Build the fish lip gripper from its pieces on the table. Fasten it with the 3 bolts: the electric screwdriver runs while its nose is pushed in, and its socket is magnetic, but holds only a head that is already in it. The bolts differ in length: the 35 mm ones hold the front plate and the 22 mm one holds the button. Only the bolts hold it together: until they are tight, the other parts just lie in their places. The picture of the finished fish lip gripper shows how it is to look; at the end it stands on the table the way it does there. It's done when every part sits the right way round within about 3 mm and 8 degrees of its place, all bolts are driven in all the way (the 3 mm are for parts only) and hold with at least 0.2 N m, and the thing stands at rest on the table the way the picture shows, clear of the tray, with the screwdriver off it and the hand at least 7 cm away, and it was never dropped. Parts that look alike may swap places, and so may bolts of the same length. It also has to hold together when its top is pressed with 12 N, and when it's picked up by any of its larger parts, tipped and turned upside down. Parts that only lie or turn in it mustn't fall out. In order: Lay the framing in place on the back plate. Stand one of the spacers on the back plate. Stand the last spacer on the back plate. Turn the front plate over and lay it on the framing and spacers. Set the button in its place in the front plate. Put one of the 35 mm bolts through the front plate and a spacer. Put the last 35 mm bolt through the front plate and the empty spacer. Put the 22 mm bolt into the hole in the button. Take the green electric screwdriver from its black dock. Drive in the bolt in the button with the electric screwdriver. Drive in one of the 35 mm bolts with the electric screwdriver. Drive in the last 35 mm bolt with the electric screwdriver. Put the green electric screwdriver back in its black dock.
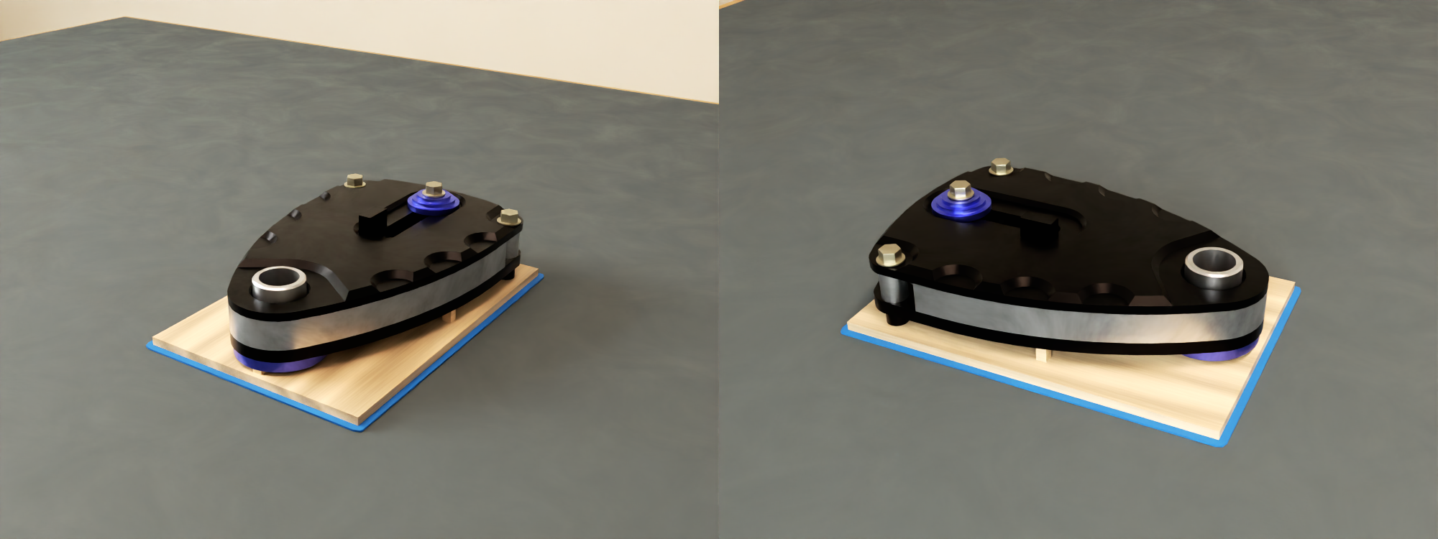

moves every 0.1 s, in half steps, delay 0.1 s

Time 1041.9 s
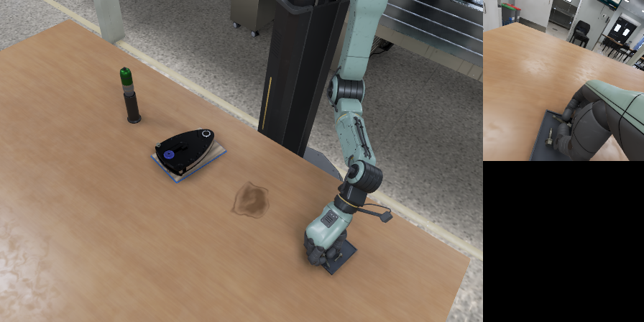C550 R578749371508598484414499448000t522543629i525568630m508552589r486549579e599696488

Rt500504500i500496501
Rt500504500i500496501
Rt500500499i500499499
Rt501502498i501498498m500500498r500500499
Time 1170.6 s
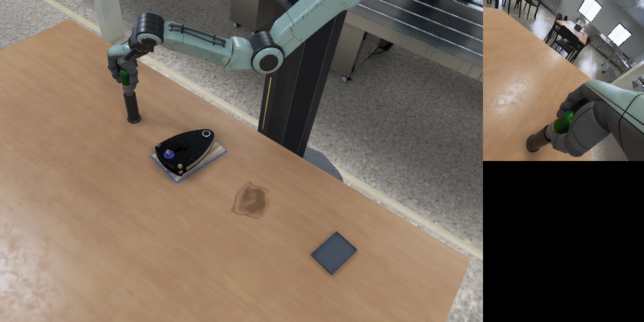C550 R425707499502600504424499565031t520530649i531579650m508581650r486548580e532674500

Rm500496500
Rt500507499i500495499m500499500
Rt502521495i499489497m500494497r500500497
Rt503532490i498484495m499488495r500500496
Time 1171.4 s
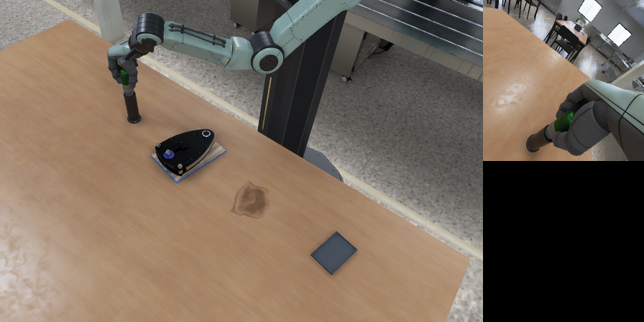C550 R425707499502600504424499565026t520533649i531577650m507578649r486548575e532674500

R501496501m500485494r500501497
R501488501r500501497
R500476500r500501497
R500462500r500501497
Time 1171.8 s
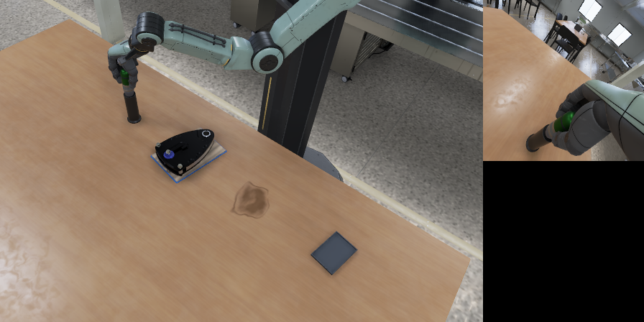C550 R426706499502600504424499565026t520533649i532577650m508578650r486549571e532673500

R501448501
R501436501r500501498
R500426500r500502499
R500424500
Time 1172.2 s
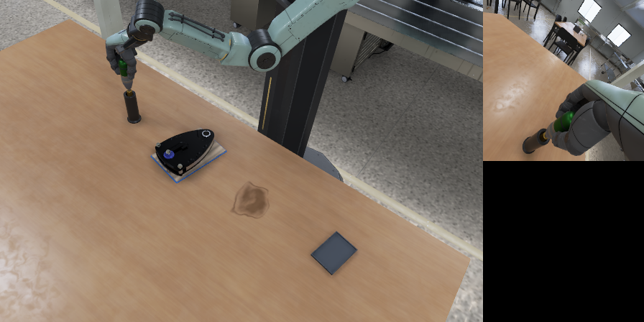C550 R426694499502600504424499565026t520533649i532577650m508578650r486551568e529670500

R501428499
R501436499
R500444500
R500456500
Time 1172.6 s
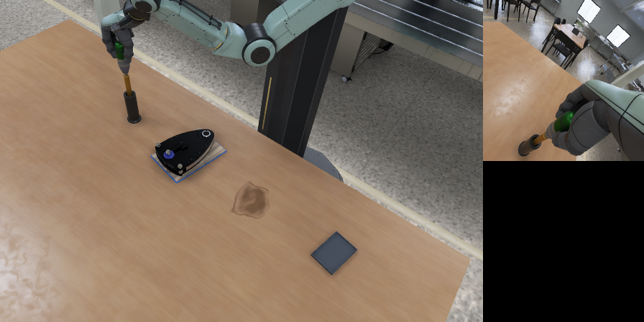C550 R426679499502600504424499565026t520533649i532577650m508578650r486552568e524665498

R501470501
R501484501
hold
R500496500
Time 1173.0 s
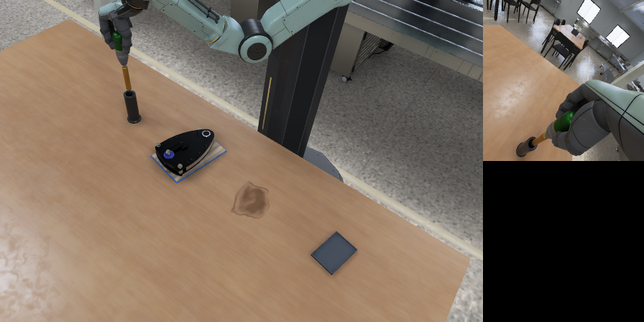C550 R426674499502600504424499565026t520533649i532577650m508578650r486552568e522663498

hold
hold
Rt504534487
hold
hold
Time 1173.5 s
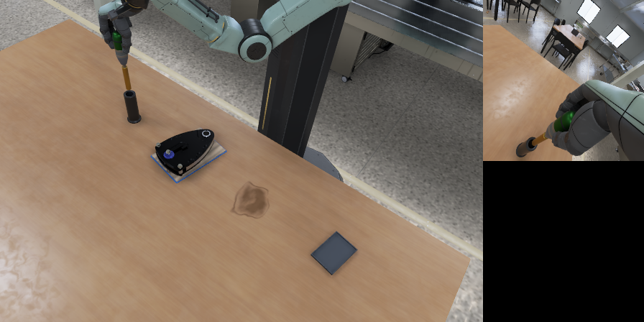C550 R426674499502600504424499565025t520533649i532577650m508578650r486552568e522663498

hold
hold
Ri496481493
Rm499484493
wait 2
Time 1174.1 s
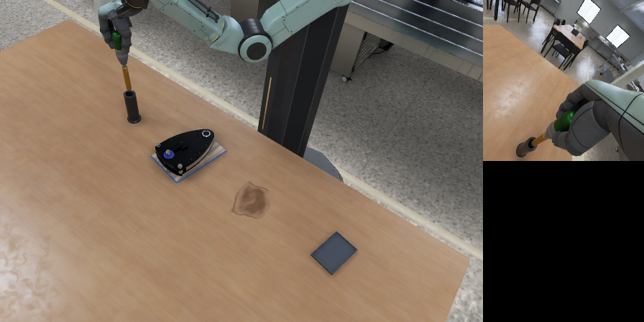C550 R426674499502600504424499565025t520533649i531577650m507578650r486552568e522663498

hold
Rm500485493
hold
hold
